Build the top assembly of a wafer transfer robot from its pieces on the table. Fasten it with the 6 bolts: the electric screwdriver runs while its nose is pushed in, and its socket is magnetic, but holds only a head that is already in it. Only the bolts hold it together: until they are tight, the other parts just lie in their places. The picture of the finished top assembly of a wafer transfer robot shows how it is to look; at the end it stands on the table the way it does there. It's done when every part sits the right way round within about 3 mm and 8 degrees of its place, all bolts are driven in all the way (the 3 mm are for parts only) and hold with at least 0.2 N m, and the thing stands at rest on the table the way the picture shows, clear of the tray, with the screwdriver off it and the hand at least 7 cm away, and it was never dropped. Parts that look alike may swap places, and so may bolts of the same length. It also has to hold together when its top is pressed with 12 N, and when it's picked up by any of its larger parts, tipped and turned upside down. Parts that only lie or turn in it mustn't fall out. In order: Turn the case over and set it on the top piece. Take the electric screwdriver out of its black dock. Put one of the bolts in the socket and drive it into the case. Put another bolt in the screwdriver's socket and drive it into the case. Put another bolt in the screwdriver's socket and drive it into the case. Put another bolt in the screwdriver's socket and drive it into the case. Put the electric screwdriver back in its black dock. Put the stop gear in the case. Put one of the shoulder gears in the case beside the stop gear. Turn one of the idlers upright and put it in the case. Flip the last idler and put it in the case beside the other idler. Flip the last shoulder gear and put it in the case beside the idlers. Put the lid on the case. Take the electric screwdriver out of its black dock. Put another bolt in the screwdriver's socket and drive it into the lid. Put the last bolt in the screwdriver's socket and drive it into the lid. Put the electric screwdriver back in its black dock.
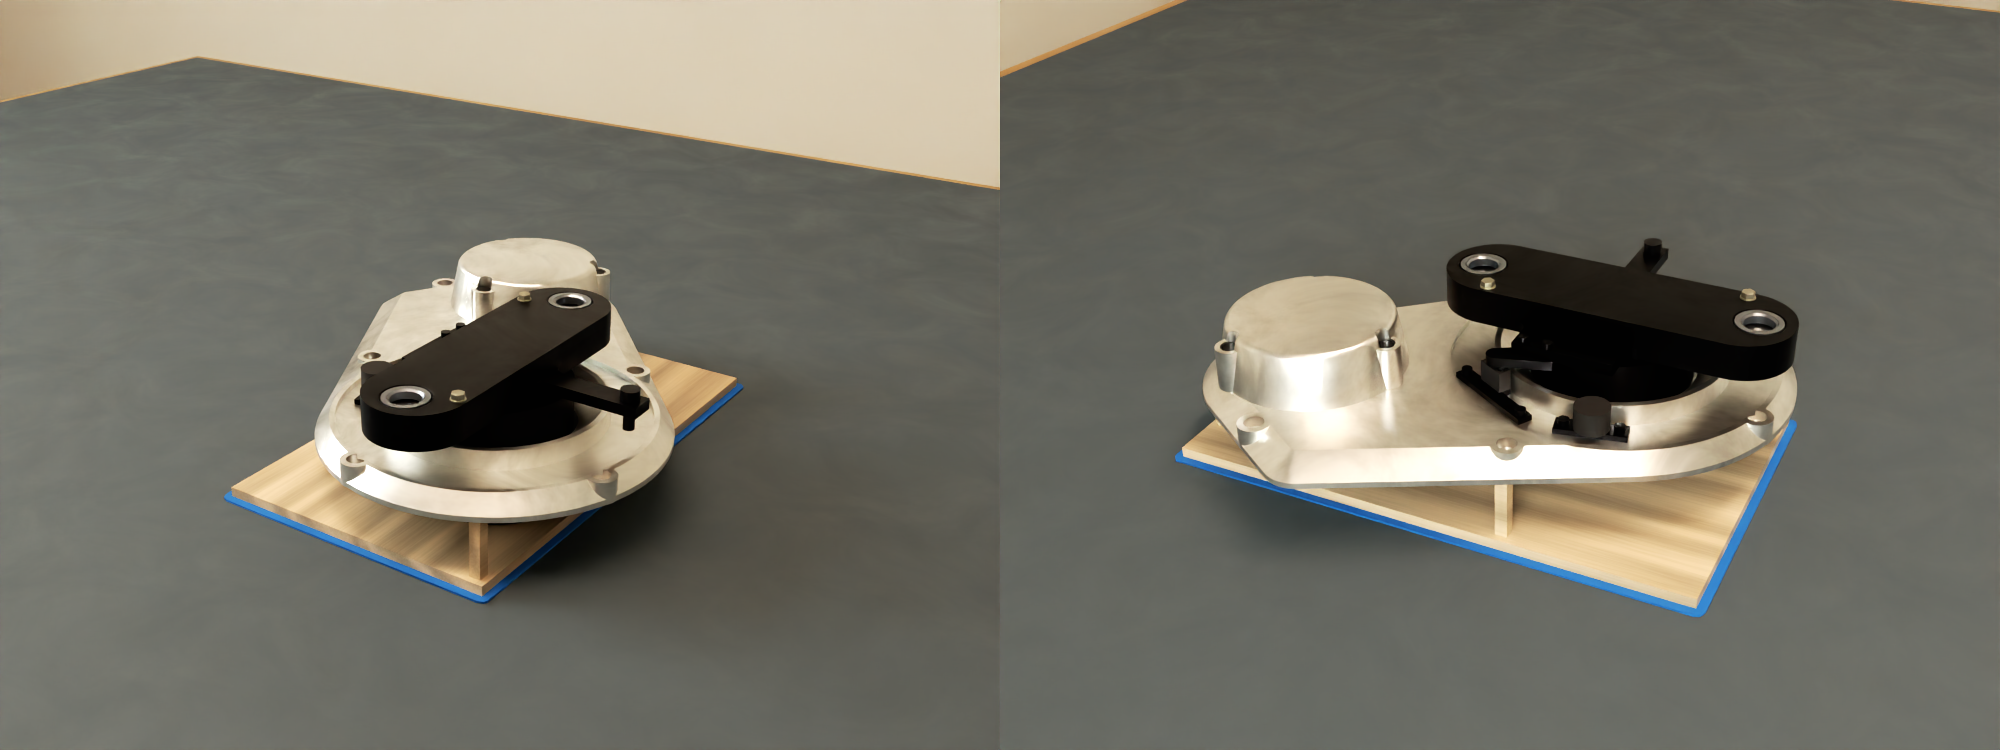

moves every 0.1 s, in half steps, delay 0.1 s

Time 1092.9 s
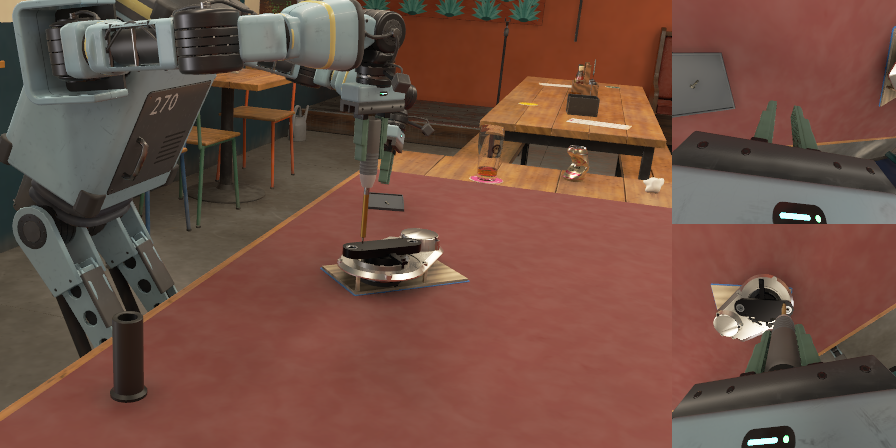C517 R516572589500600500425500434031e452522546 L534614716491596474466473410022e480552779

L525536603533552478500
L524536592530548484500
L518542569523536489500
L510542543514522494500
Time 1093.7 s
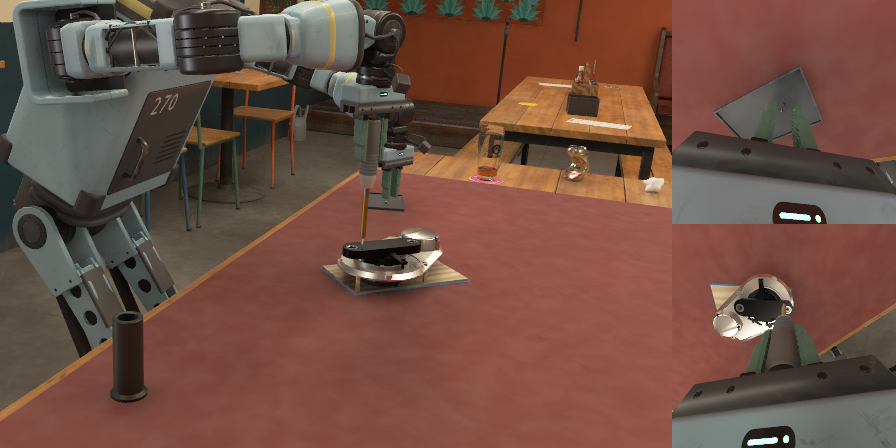C517 R516572589500600500425500434031e452522546 L539627738500600500431500428022e478553781

L498500499
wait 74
R500502500
R500506500
R498508499
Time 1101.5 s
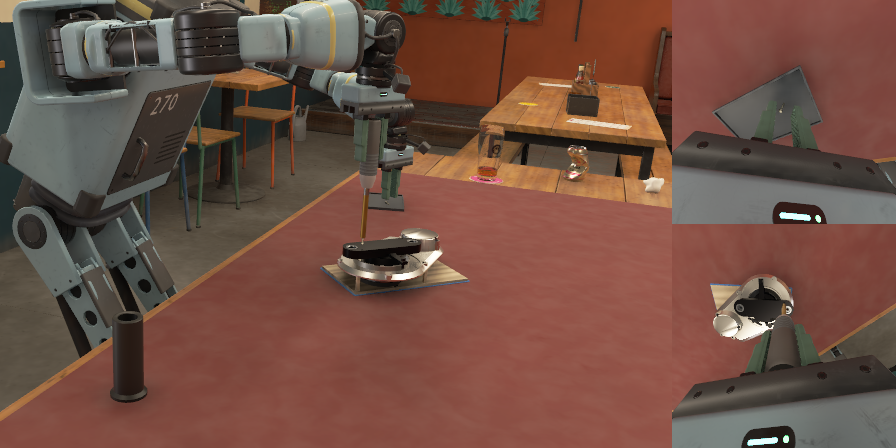C517 R516572589500600500425500434031e452522546 L539627738500600500431500427022e478554781

R498508499
R500506500
R500502500
R500502500
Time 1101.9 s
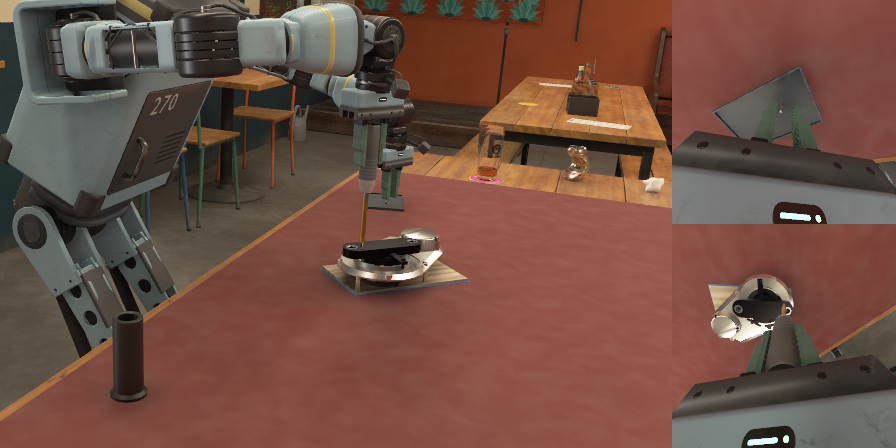C517 R516574589500600500425500434031e452523546 L539627738500600500431500427022e478554781

R500504500
R500506500
R500506500
R500506500
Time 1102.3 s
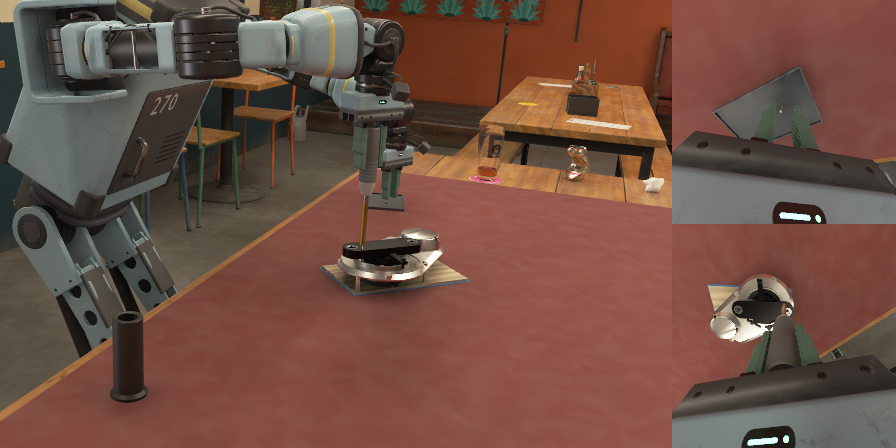C517 R516575589500600500425500434031e452524546 L539627738500600500431500427022e478554781

R500506500
R500504500
R500498500
hold
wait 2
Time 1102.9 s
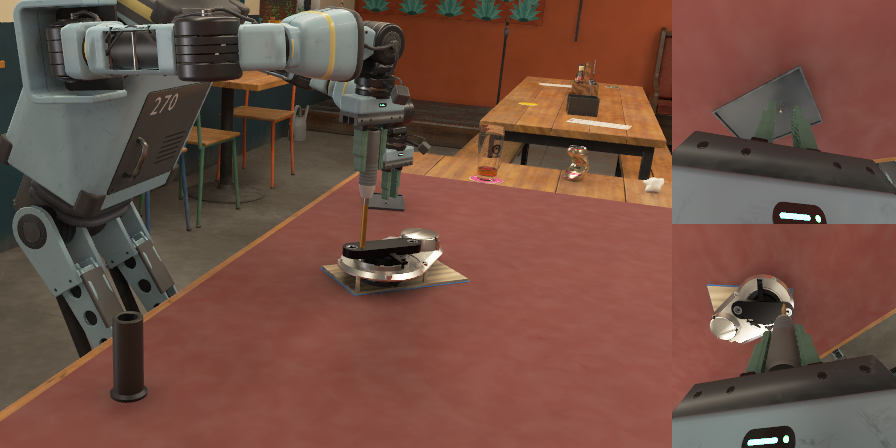C517 R516576589500600500425500434031e452525546 L539627738500600500431500427022e478554781

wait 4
R500504500
R500510500
R498514499
R498514499
hold
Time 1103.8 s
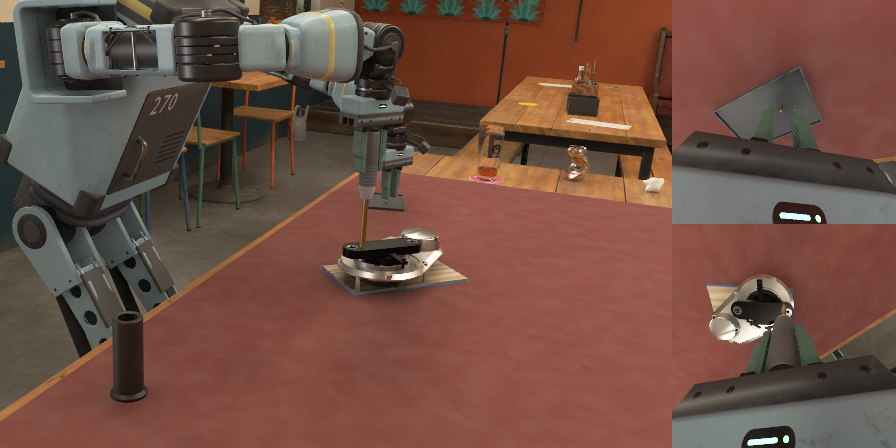C517 R516577589501600500425500434031e452525546 L539627738500600500431500427022e478553781

hold
R500510500
hold
hold
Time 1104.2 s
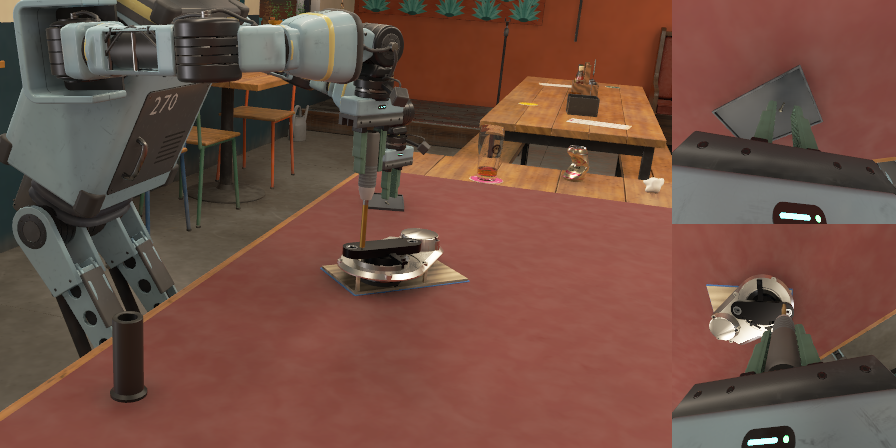C517 R516577589501600500425500434031e452525546 L539627738500600500431500427022e478554781

hold
Re503544499
R500512500
R499514497
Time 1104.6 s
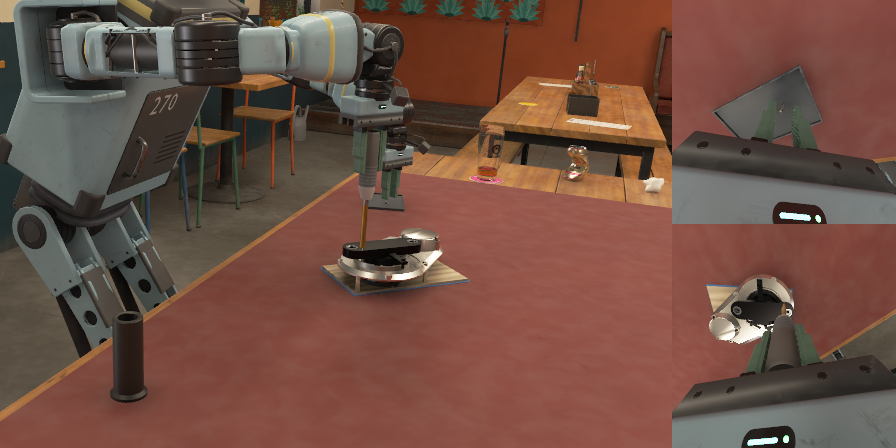C517 R516577589501600499425500433031e452528546 L539627738500600500431500427022e478553781

hold
hold
R500512500
R500514500
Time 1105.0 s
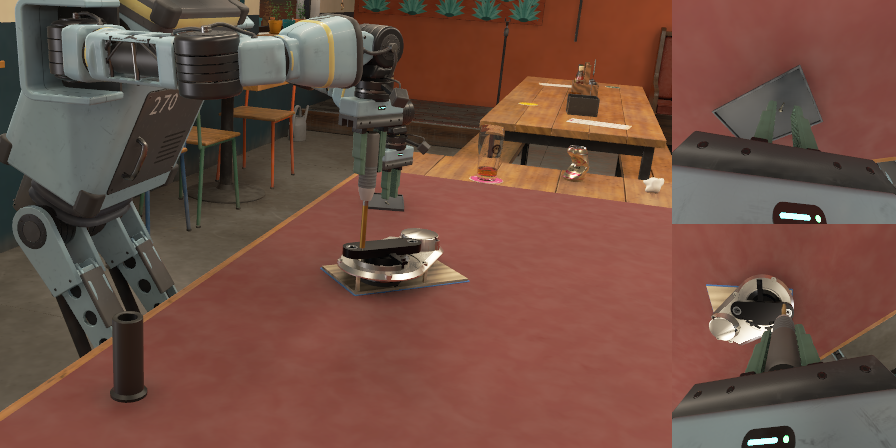C517 R516578589501600500425501433031e452530546 L539627738500600500431500427022e478553781

hold
hold
hold
hold
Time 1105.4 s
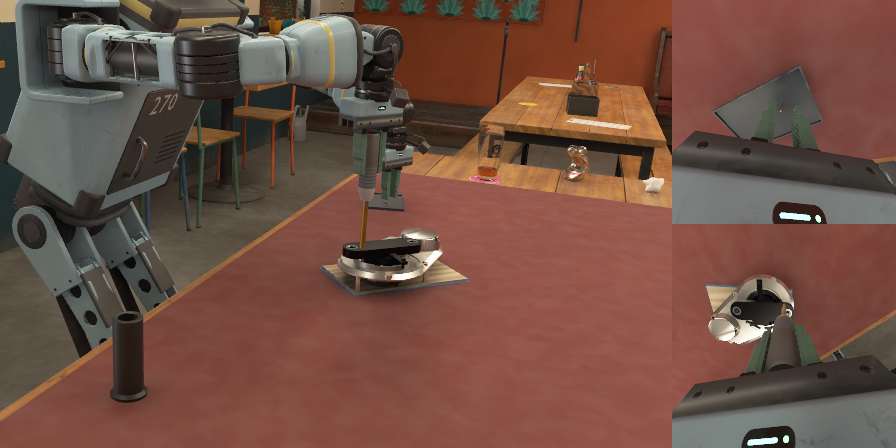C517 R516578589501600500425500434031e452531546 L539627738500600500431500427022e478554781

hold
R501514498 L500500500500500500489
L500502500500504500500
L503504499500508500500
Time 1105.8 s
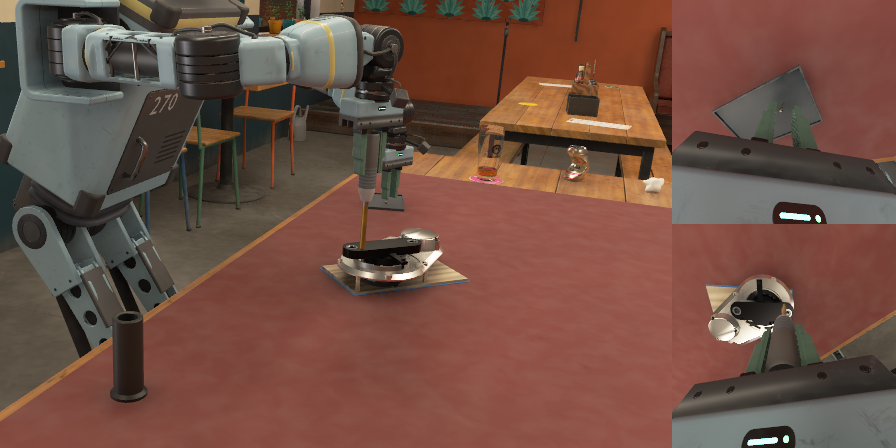C517 R516578589500600500425500433031e452531546 L539627738500600500431500428011e478553781

L503508499500514500500
L503510499500518500500
L501510498500518500500
R498514499 L501510498500516500500
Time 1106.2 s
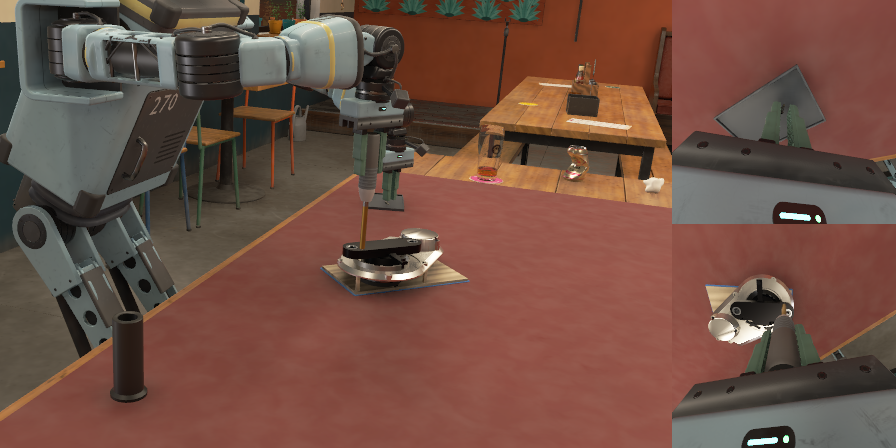C517 R516578589500600500425500433031e452531546 L539629738500600500424500435011e478554780

L502510501500510500500
L502510501500504500500
L503508499
L501508498
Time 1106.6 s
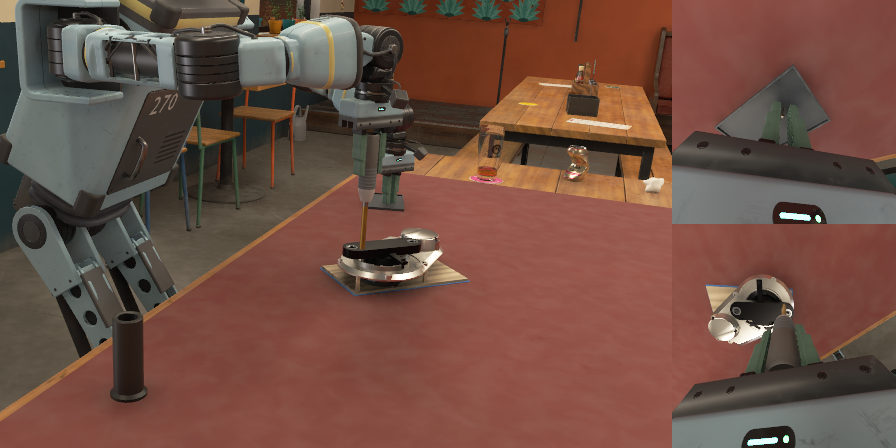C517 R516578589501600500425500433031e452531546 L539631738500600500419500441011e478555780

L500508500
R501514498 L502506501
L500500500
R500514500
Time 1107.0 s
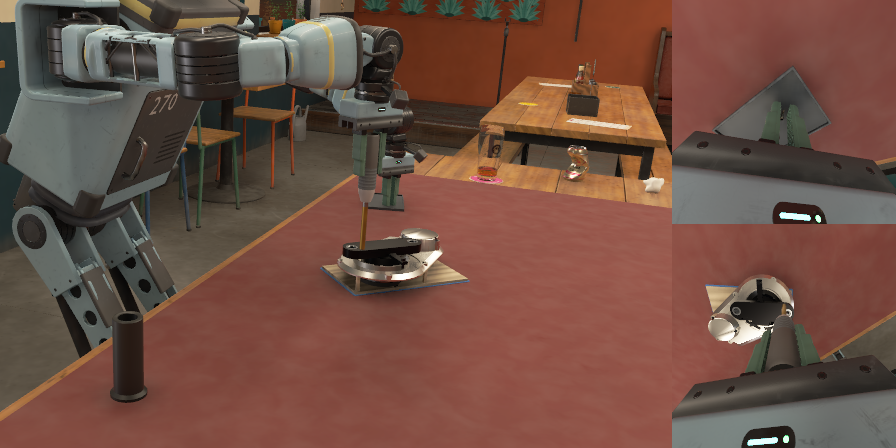C517 R516578589501600500425501433031e452531546 L539632738500600500419500441011e478555779

hold
hold
hold
hold
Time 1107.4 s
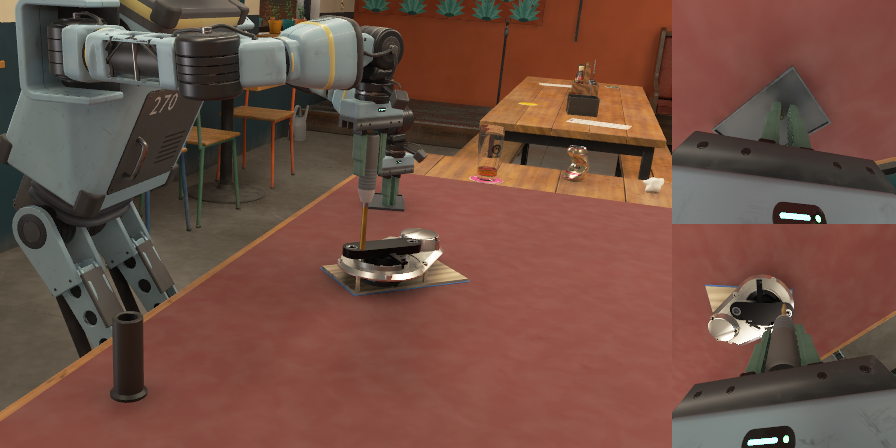C517 R516578589501600500425500433031e452531546 L539632738500600500419500441011e478555780

L502500501500500500489
hold
R501514498
hold
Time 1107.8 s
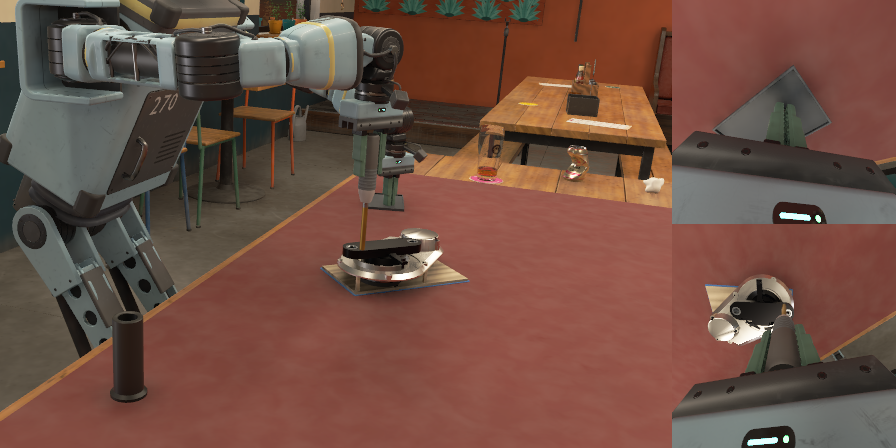C517 R516578589501600500426500433031e452531546 L539632738500600500419500441002e478555780

hold
hold
hold
hold
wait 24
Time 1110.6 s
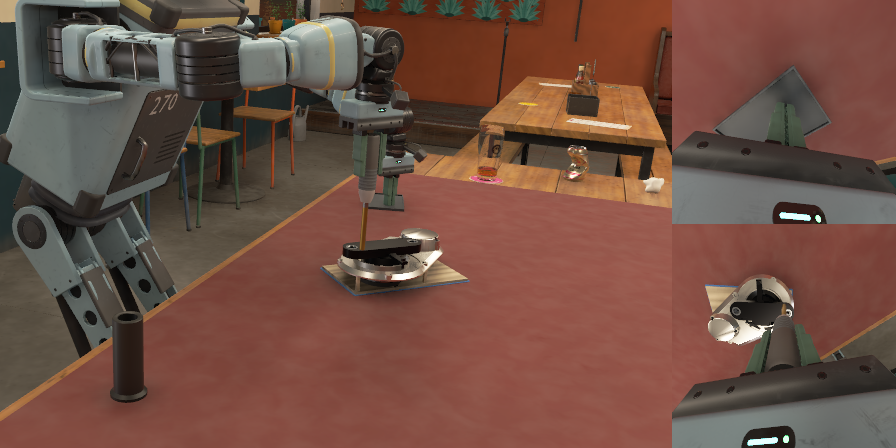C517 R516578589500600500425500433031e452531546 L539632738500600500419500441002e478555780

hold
hold
hold
hold
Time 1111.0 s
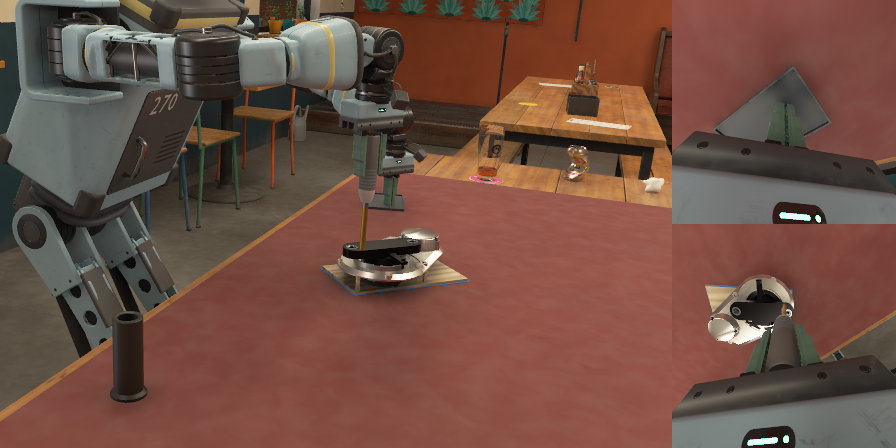C517 R516578589500600500425500433031e452531546 L539632738500600500419500441002e478555780

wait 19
R498510499 L501492498
R498506499 L501478498
R501496498 L497464483495492502500
R501486498 L491456460486478506500
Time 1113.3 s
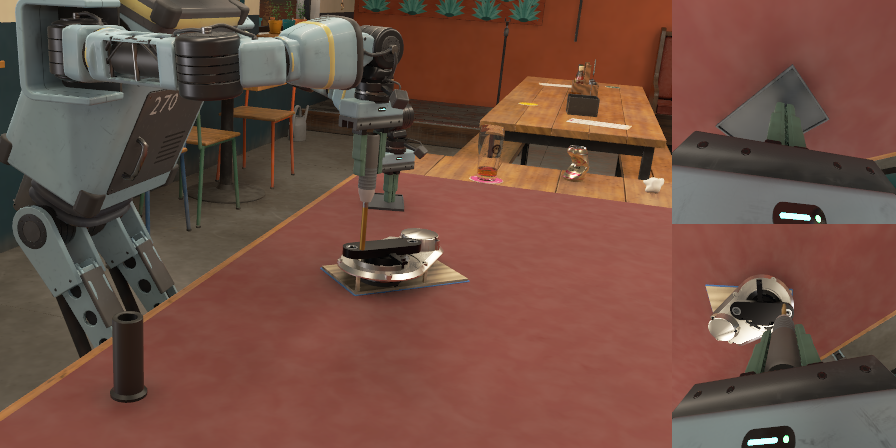C517 R516577589500600500425500433031e452531546 L539627736500600498421499439002e478554780

R500472500 L484456437479464512500
R499450502 L482460418474452516500
R495440515 L478464407473448520500
R491436538 L476464404471448524500
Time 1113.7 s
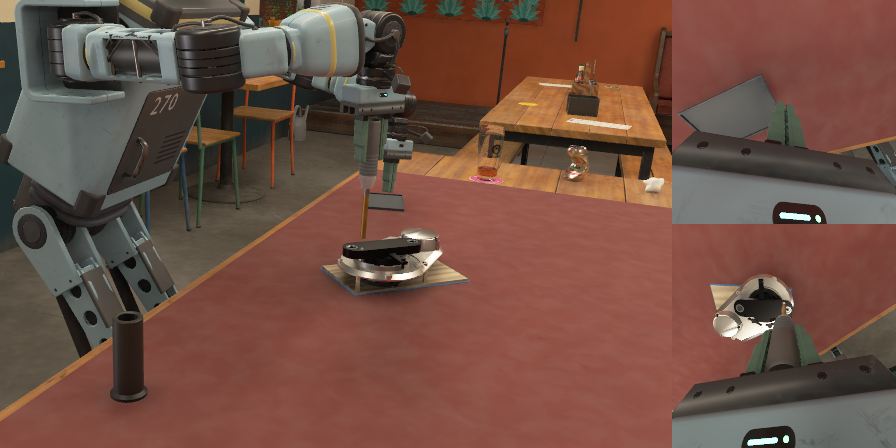C517 R516570589500600500425500434031e453528546 L536619722494598482442482421002e479554779

R487438558 L477464405472448526500
R485442568e517462533 L477464405472448531500e511508486
R482448574 L476464404473450533500
R482452578498500499500e516450541 L476466404474454534500
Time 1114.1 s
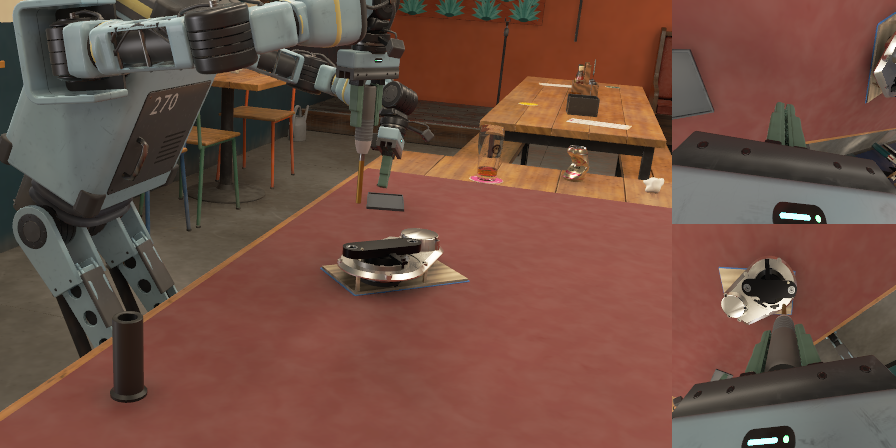C517 R513557602500600500425500434031e456521552 L531611701486589458483456412002e481556776

R483472572 L475472405476454540500e512520479
R487496554 L476472406477456542500
R493510532 L480470404476458544500
R497526512 L476482404479462548500
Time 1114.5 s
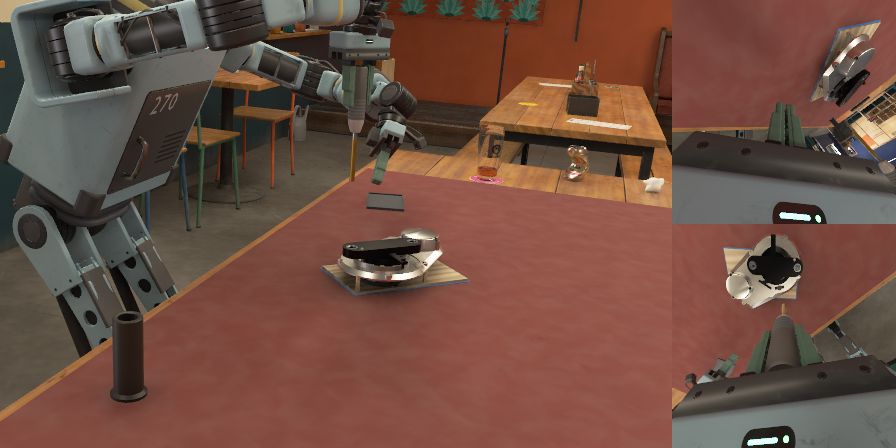C517 R510553616501600499425500433031e459513560 L525604680479575437528443423002e484560772

R499514502 L477478405479464548500
L476482406480466550500
L476484406481468553500e511532459
L477486405482472556500
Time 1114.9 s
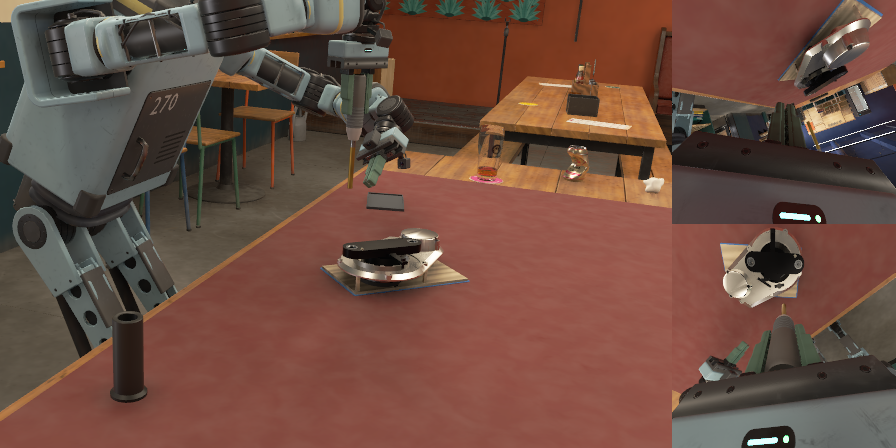C517 R509556617501600499425500434031e459515560 L520600658474554420567451444002e487568764

L476486402481476557500
L476488404483478558500
L476488408484482557500
L478490412485486555500
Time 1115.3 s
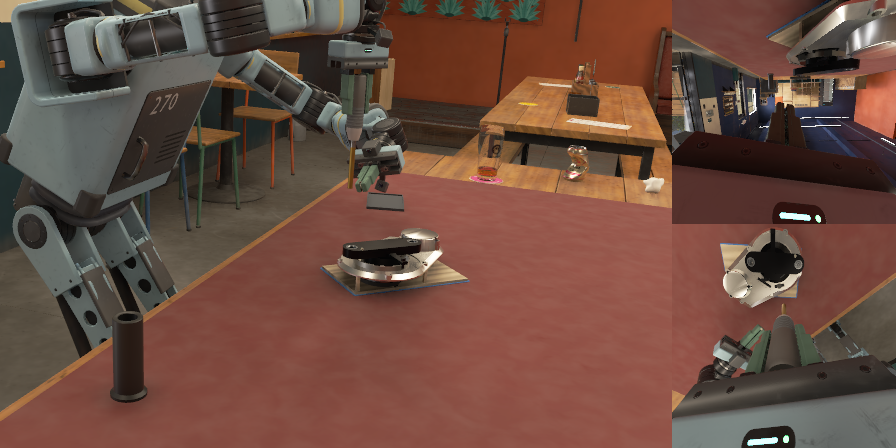C517 R509556617501600499425500433031e459515560 L515597637470530409591481463002e488577752

L479494423490492539500e502530445
L482500440495496515500
L487504458
L492504471500500500500
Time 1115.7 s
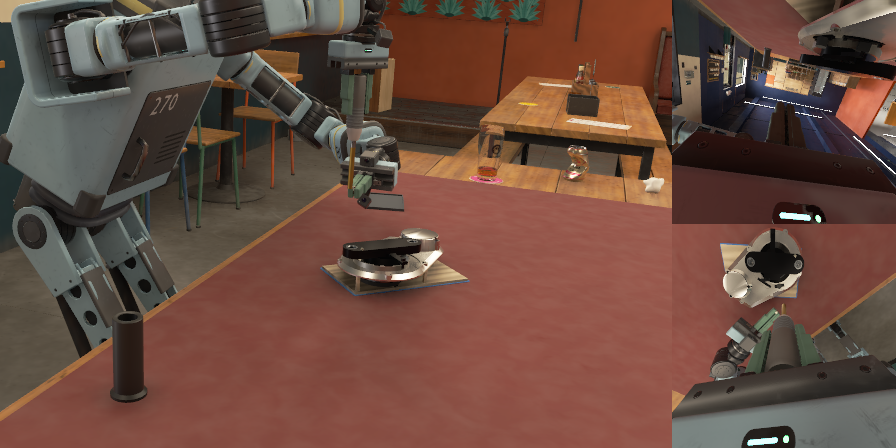C517 R509556617501600499425500433031e459515560 L511596620469517406595500469002e489584739

R500498500 L494502484
L498502495
hold
L500500500
hold
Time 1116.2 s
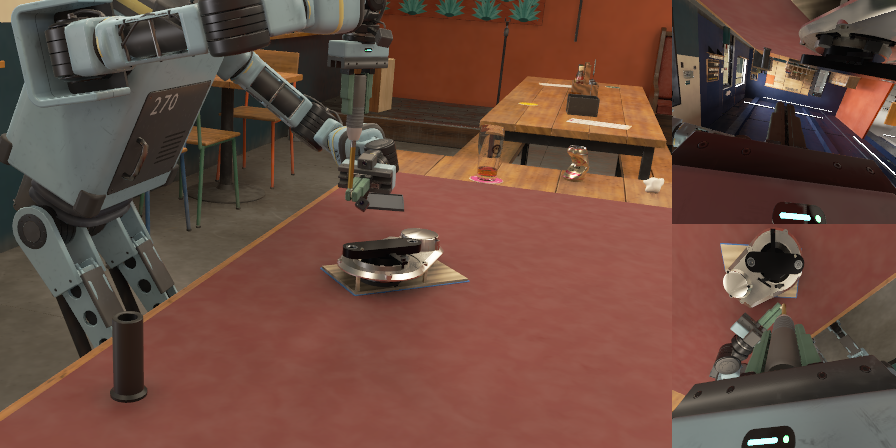C517 R509556617501600499425500433031e459515560 L510597618469517406595500469002e489584737

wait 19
L498500499
L498498495
L497498492
L496496489
L495494491
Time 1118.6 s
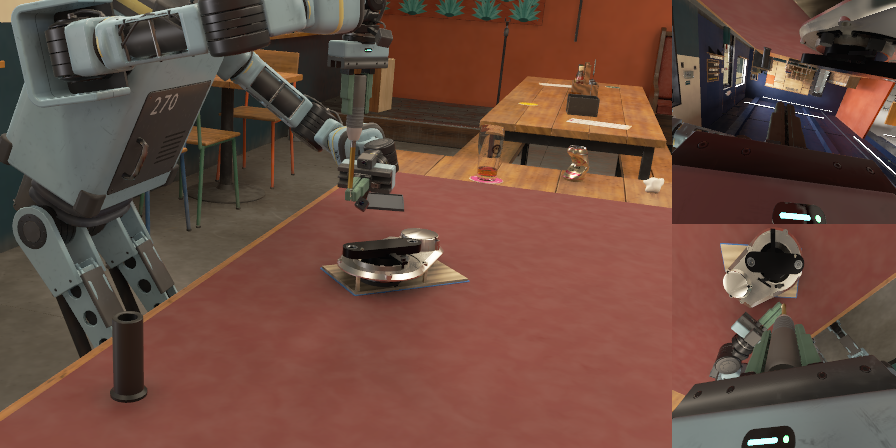C517 R509556617501600499425500433031e459515560 L510596617469517406595500469002e489584736

L498490495
L500490500
L500490500
L500488500
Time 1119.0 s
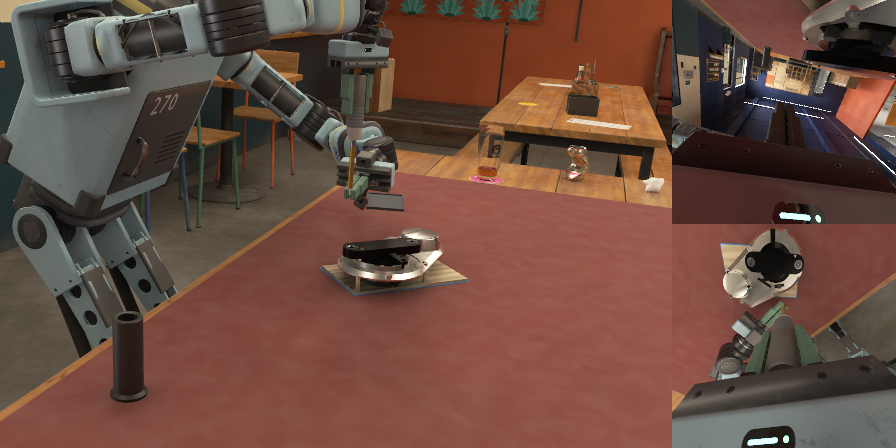C517 R509556617501600499425500433031e459515560 L509595616469517406595500469002e490584736

L500486500
L500486500
hold
L498490499
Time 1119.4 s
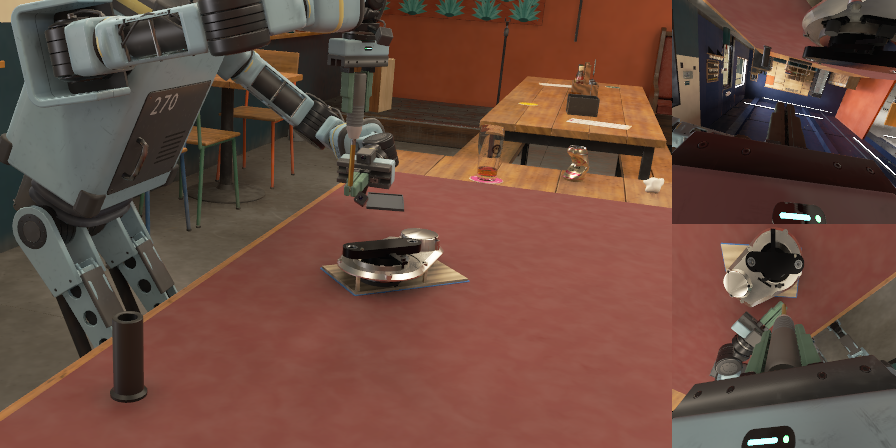C517 R509555617501600499425500433031e459515560 L509594616469518407595500469002e491583736

hold
hold
L501494498
L501498498
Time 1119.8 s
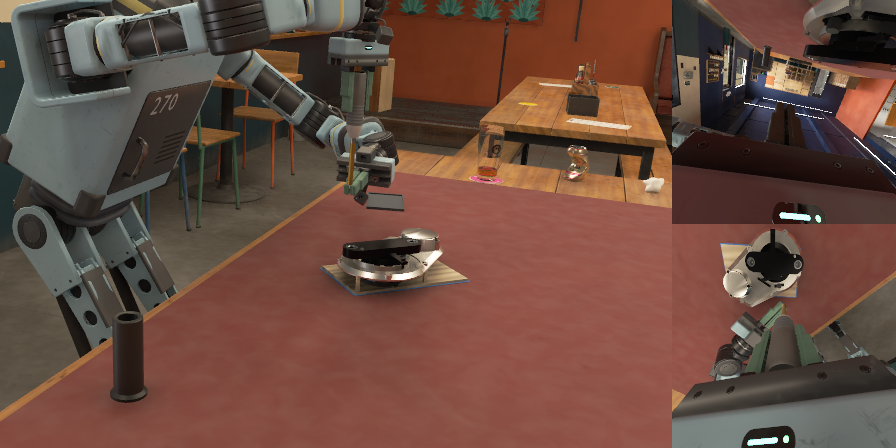C517 R509555617500600499425500433031e459515560 L509593616469518407595500469002e491583736

L500504500
R500508500 L498510499
R500506500 L498506499
hold
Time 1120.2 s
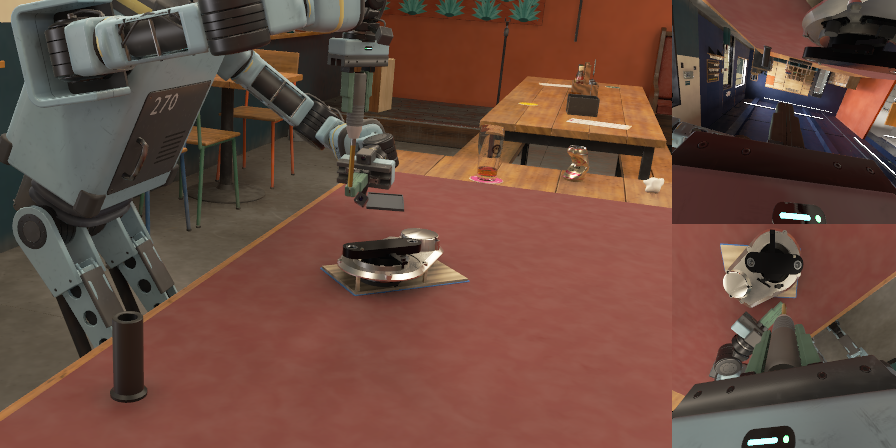C517 R509555616500600499425499433031e459515560 L509594616469517406595500469000e490583736

hold
hold
hold
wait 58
L500500500500500500514
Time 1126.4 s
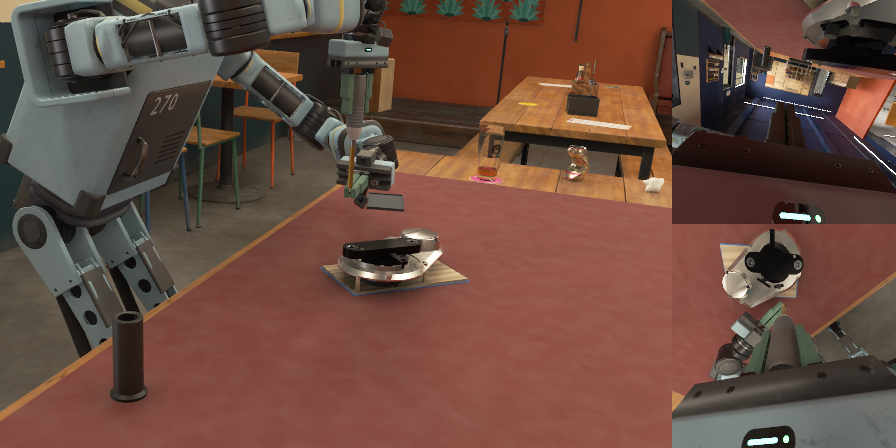C517 R509556616500600499425499433031e459515560 L509595616469517406595500469002e490584736

L500500500500500500509
hold
hold
hold
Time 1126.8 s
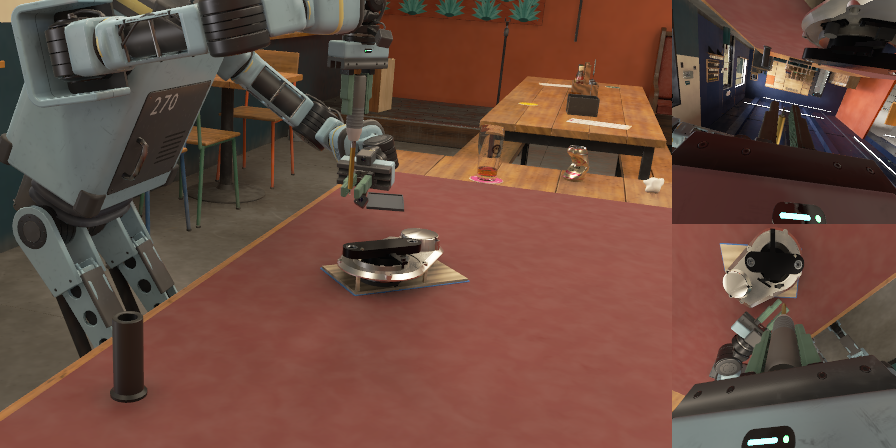C517 R509556616501600499425500433031e459515560 L509594616469517406595500469016e490584736

hold
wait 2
L501500503
L504498515
R505498498 L511494532
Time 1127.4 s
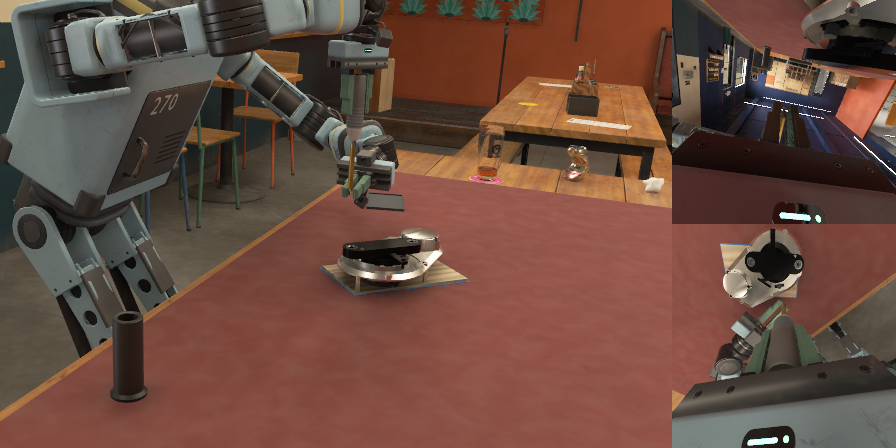C517 R509556616501600499425500433031e459515560 L510594617469517406595500469011e490584737

R522502495 L518490551
R544506488 L523486567e493484550
R566514483 L525480581
R579522478 L528478589
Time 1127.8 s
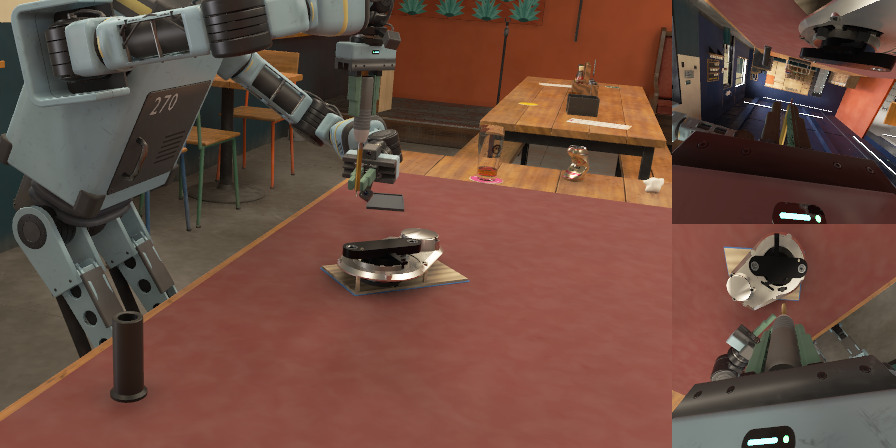C517 R516557614500600499425500433031e462517564 L514592629470517406595500469011e488580747

R582534478 L529482592
R575540478 L532488594
R553542486 L532498594e485478550
R530538492 L530506590
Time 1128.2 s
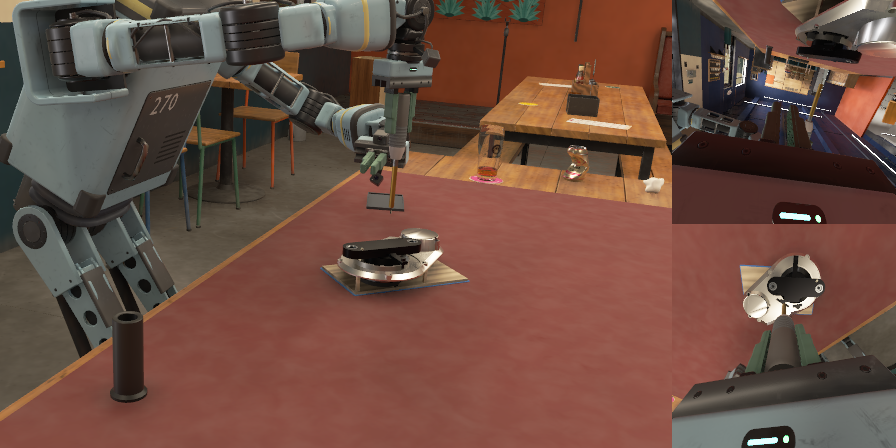C517 R531564610500600499425500434031e466520572 L520589647470517406595500469011e485577756

R514532498 L526512584
R505524498 L522514573
R503518499e500502500 L518510555
R500512500 L512508535
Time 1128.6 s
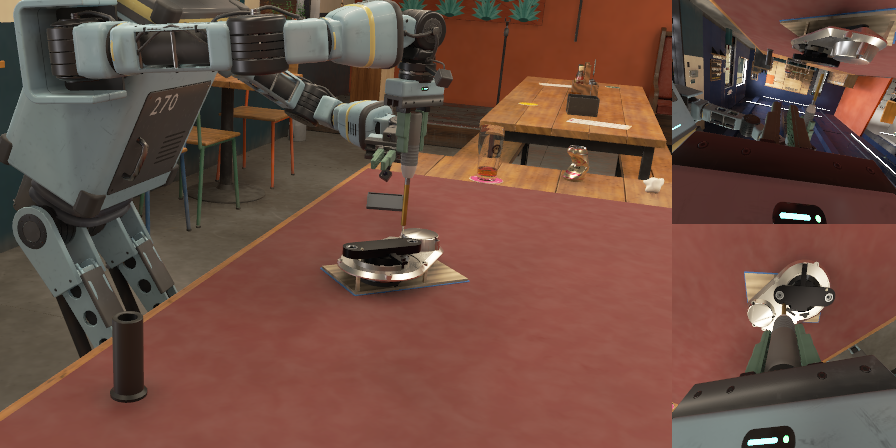C517 R536572609501600499425500433031e467524575 L526591667470517406595500469011e482574765

L506504516
hold
hold
hold
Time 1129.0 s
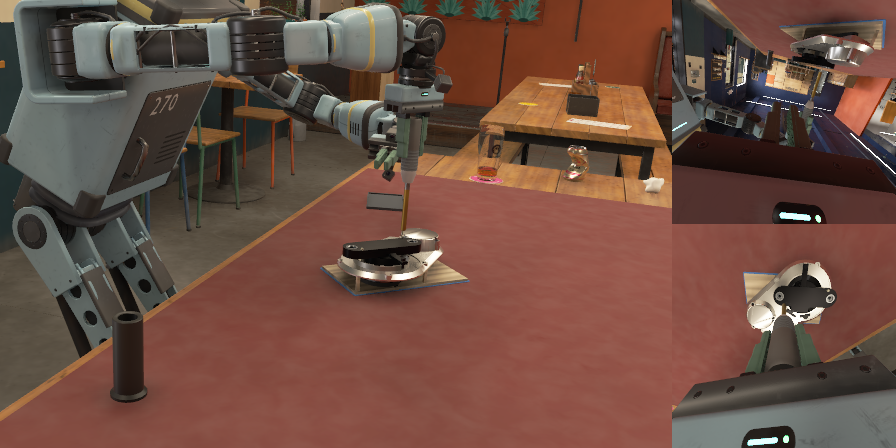C517 R536573609501600499425500434031e467524575 L527592670469517406595500469011e481574766

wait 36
R500500500
R499502502
R499504502
R499502502
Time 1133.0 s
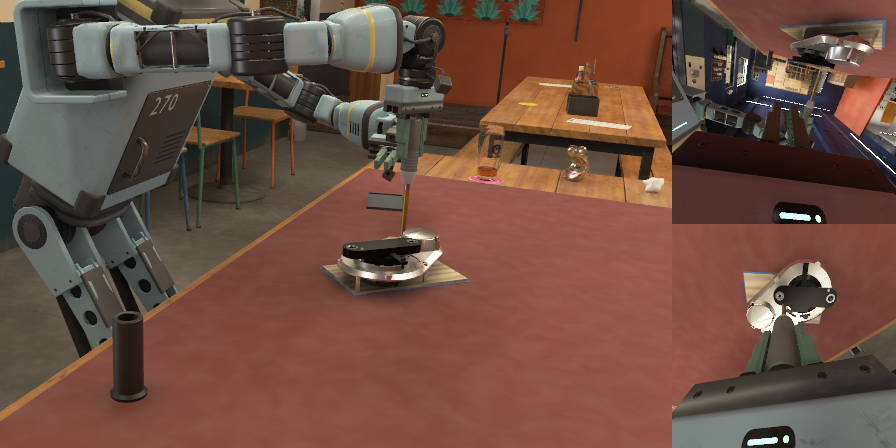C517 R536574609501600499425500434031e467525575 L527592670469517406595500469011e481574766

R499502502
R500504500
R500506500
R500506500
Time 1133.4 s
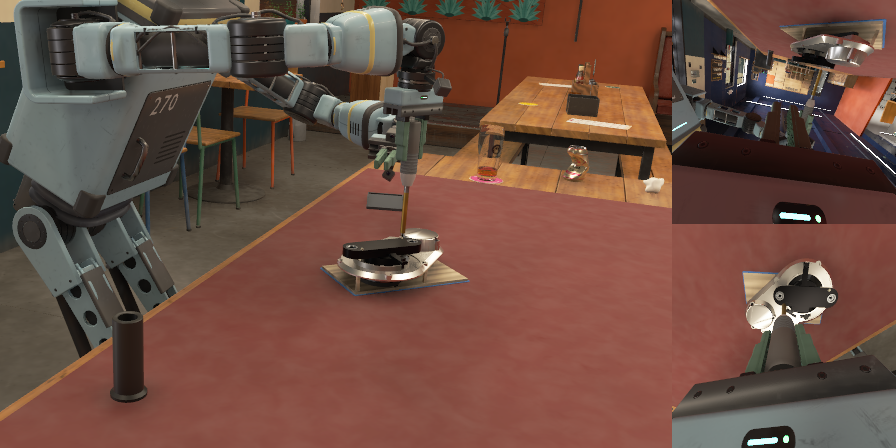C517 R536575610501600499425500434031e467526575 L527592670469517406595500469011e481574766

R500506500
R500506500
hold
R500498500
